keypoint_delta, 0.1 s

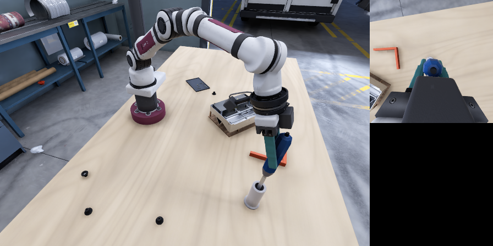R 215 357 277, 30 93 -20, -55 0 -84, 29. Camera 591, 0 66 75, 100 0 0

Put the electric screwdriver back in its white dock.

R500507500484500476516500524
